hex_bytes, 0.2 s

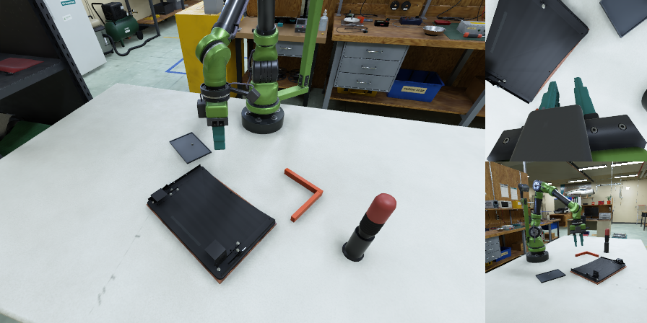R -71 387 489, -3 100 -8, -9 8 99, 28. Camera 542, -2 69 73, 100 2 0

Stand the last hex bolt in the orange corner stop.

9279B38C27BA815ACABF7
